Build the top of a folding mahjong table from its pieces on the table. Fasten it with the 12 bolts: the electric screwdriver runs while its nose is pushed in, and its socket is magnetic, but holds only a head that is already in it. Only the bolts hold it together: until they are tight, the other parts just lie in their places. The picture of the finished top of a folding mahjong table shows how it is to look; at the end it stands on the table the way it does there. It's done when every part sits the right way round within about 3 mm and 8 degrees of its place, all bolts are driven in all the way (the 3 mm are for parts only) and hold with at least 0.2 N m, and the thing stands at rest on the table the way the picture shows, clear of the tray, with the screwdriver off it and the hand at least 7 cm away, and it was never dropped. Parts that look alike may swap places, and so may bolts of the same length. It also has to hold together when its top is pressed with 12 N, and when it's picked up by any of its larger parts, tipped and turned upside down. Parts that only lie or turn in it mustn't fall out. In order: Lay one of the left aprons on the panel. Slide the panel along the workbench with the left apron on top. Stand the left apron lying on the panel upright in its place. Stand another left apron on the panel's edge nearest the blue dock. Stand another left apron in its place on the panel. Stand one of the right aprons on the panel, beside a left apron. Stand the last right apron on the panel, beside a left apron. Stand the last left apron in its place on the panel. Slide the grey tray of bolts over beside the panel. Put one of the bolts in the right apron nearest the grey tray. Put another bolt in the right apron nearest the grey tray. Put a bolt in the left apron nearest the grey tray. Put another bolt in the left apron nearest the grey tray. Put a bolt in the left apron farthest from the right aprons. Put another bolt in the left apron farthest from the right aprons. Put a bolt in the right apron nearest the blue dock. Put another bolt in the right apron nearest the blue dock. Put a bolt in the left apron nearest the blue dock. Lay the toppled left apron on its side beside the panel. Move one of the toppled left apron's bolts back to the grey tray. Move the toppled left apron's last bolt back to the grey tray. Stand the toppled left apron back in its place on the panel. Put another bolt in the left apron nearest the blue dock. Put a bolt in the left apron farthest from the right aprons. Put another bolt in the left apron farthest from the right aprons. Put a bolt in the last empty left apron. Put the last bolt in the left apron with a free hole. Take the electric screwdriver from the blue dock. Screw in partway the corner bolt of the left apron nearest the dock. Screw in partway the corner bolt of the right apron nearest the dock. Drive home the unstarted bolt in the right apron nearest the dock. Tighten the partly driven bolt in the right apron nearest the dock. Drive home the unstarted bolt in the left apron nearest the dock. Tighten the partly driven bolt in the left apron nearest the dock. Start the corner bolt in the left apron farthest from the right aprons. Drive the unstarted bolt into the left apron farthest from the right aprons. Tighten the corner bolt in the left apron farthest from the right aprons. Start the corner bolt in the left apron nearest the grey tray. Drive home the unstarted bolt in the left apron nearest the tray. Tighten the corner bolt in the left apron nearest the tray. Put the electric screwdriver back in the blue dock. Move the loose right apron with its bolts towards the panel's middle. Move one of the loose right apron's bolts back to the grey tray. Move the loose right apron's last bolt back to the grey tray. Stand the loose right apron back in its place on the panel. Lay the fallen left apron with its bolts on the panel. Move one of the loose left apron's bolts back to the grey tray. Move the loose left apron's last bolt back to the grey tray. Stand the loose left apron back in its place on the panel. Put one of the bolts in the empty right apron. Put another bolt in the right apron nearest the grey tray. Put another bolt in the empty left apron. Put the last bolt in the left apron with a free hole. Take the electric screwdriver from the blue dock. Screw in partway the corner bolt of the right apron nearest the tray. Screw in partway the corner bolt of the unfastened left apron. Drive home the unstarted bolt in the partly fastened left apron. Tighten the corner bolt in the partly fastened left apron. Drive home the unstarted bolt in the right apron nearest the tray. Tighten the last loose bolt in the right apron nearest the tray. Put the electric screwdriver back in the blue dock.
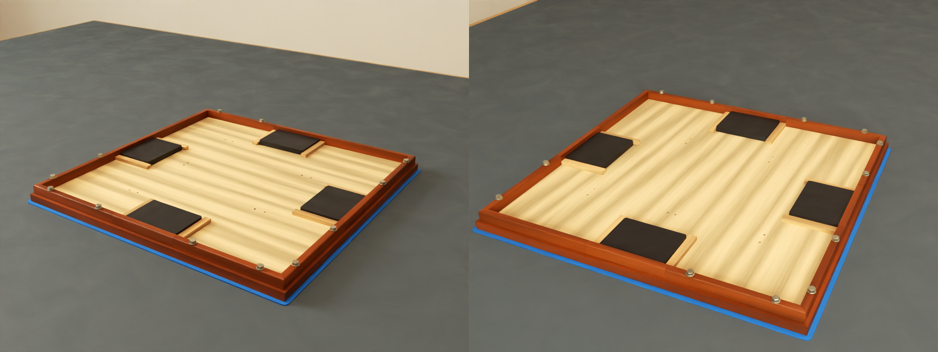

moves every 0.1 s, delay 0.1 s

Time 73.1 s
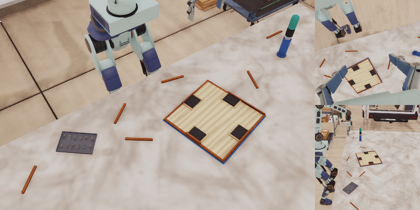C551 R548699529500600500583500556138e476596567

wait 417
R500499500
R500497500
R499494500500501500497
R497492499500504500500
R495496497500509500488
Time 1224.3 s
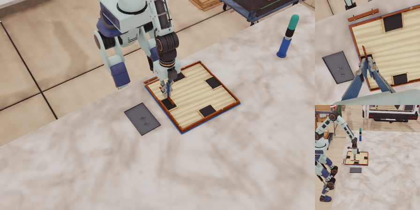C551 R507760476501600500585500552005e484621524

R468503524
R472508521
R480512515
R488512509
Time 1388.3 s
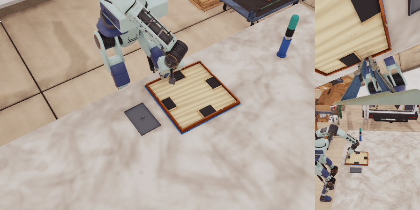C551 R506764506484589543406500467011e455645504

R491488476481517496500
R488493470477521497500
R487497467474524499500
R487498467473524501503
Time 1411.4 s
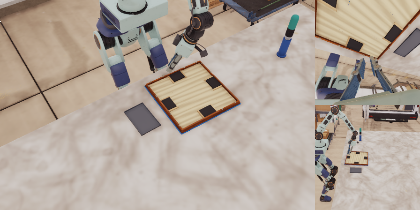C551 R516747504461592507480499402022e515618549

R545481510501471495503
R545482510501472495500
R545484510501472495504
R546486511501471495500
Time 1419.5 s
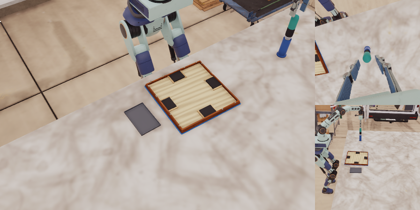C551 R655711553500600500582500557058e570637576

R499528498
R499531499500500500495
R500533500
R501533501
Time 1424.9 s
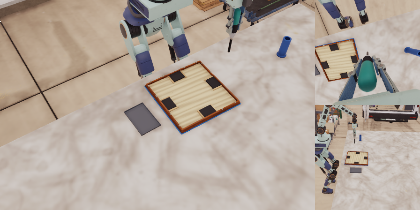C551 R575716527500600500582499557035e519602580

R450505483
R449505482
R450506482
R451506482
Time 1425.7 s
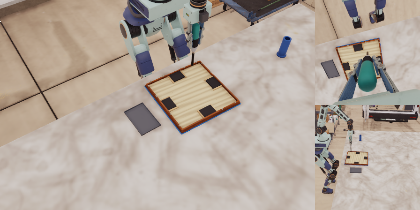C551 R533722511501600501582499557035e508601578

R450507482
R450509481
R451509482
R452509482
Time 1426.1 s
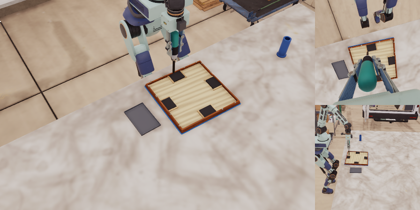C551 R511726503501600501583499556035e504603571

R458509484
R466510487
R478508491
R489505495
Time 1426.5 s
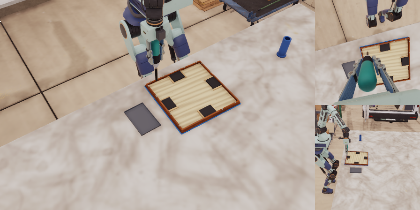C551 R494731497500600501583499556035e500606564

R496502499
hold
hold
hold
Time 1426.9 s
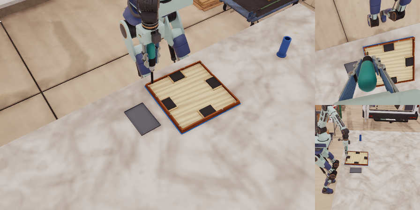C551 R493732496500600500583500557035e499607564

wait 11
R500499500500498500500
R499499499500495500500
R497499498500489500500
R496499498500484500500
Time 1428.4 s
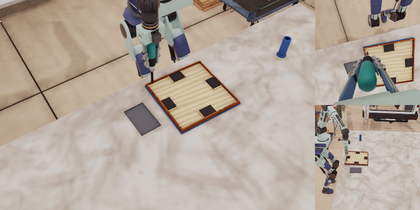C551 R492732496500600500580500559035e499607564

R495500498500480500500
R493500498500479500500
R494500498500480500500
R495501498500483501500
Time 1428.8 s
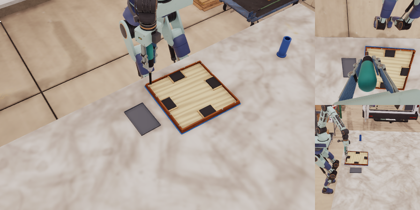C551 R490732495500600501561499579035e497607563

R497502499500489501500
R499502499500495500500
R500501500
hold
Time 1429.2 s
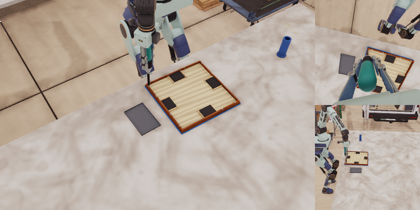C551 R489734494499600501546499589035e495608562

R500499500
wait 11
R499499501
hold
hold
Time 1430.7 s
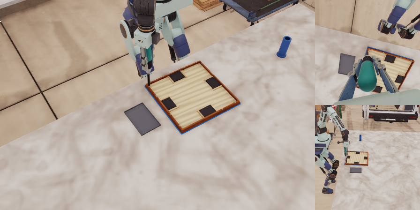C551 R489734494499600501546499589035e495608562

hold
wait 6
R500501500
R500502500
hold
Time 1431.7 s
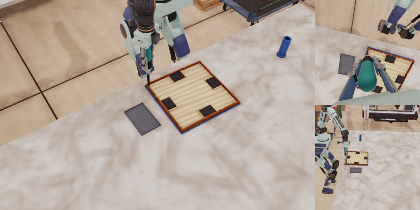C551 R489734494500600501546500589035e495608561

R500500501
hold
hold
hold
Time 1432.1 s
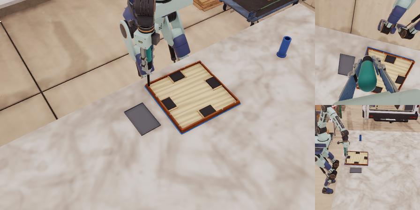C551 R489735494500600501546500589035e495608561

R501498500
hold
hold
R500499500
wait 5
R500501500
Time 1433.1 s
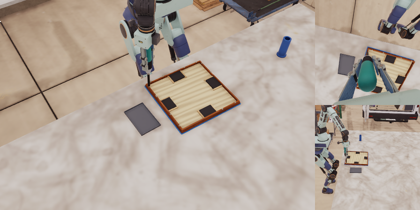C551 R489735494500600501546500589035e495608561

R500503500
R500504500
hold
R500503500
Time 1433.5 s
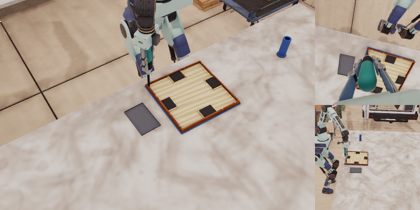C551 R489736494499600501546499589035e495609561

R500503500
hold
hold
hold
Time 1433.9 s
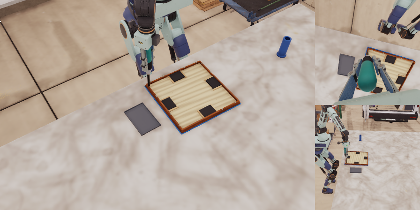C551 R489736494499600501546499589035e495609560

hold
hold
hold
hold
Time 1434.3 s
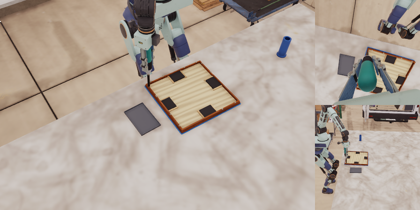C551 R489736494499600501546499589035e495609560

hold
hold
hold
R500503500
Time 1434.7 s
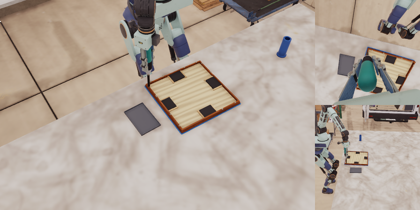C551 R489736494499600501546499589035e495609560

hold
hold
hold
hold
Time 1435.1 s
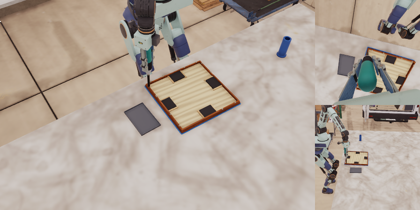C551 R489736494499600501546499589035e495609560

hold
hold
R500501500
R500499501
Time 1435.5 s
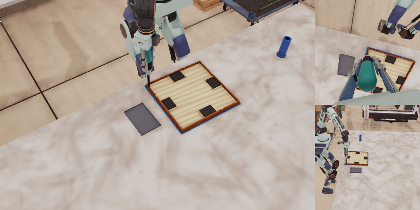C551 R489736494500600501546499589035e495609560

R500498501
R500499500
R500488500
R500467500
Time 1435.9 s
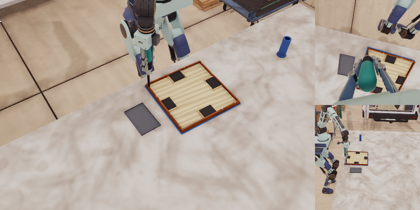C551 R489735494500600501546499589035e495609561

R499459500
R499476500
R500495499
hold
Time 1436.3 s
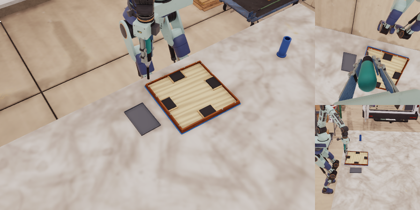C551 R488724494500600501546499589035e496605567

hold
hold
hold
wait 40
R500500502500505500500
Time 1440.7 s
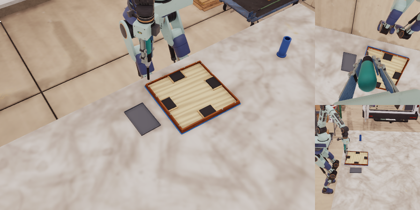C551 R489724494500600501546500589035e496605567

R501501503500511500500
R502503504500520500500
R502505506500529500500
R502506507500534500500
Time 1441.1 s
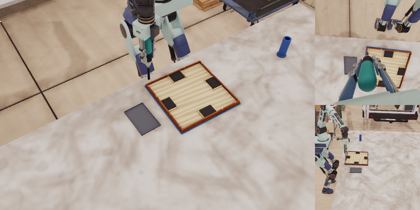C551 R489725495500600501565500576035e497605567

R503506507500535500500
R503506507500535500500
R503506508500535500500
R502506507500534500500
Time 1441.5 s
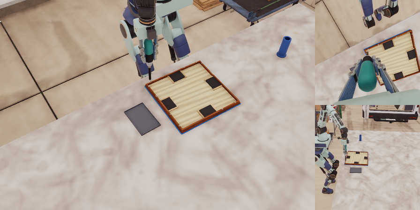C551 R490729499500600501595499533035e499605567

R502506506500533500500
R502507505501527500500
R502506504500519500500
R501505502500510500500
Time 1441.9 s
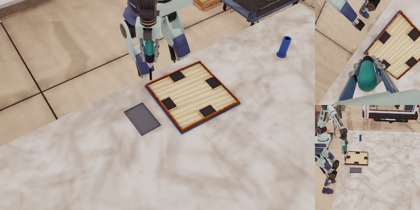C551 R491732501500600501599500489035e502605567

R500503501
hold
R500500500500500500500
hold
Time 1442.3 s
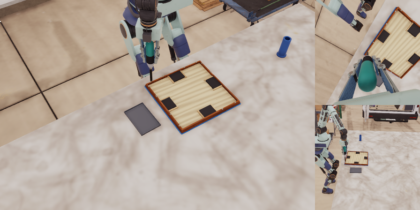C551 R491734501500600501599500483035e502606566

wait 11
R499499500
hold
hold
hold
hold
hold
hold
hold
hold
hold
R500500500
R500502500
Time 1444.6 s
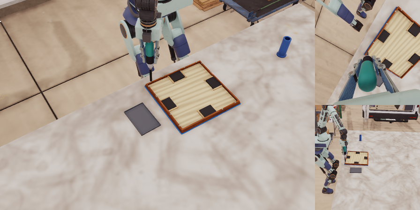C551 R491734501500600501599500483035e502606566

R500502500
hold
R500500501
R499499501
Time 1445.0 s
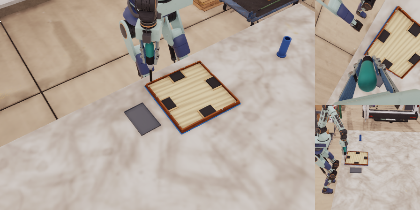C551 R491735501500600501599500483035e502606565

hold
hold
R499499500
hold
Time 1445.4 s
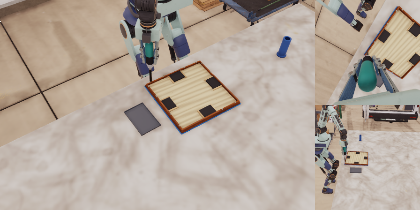C551 R491735501500600501599500483035e502606565

hold
hold
hold
hold
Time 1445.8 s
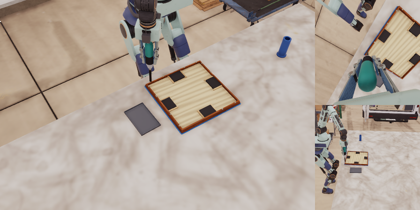C551 R490735501500600501599500483035e502606565

hold
hold
R500500500
R500503500
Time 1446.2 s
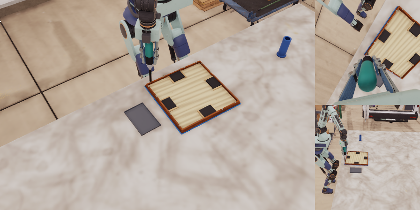C551 R490735501500600501599500483035e502606565

R500505500
R500506500
hold
hold
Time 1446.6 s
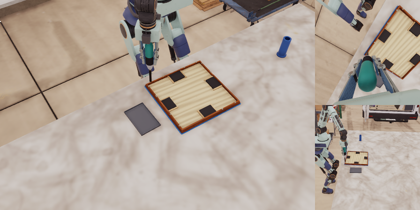C551 R490736501500600501599500483035e502607564

R501504501
hold
hold
R500503500
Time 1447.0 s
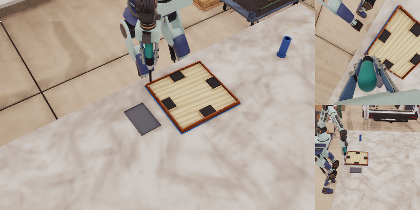C551 R490736501500600501599500483035e502607564

hold
hold
hold
hold
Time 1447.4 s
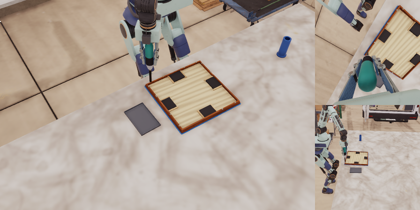C551 R490736501500600501599500483035e502607564

hold
R500504501
hold
hold
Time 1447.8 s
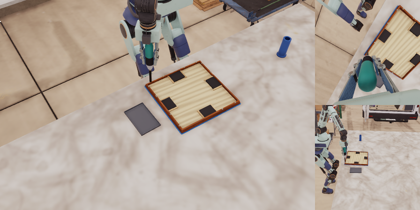C551 R490736501500600501599500483035e502607564

hold
hold
hold
hold
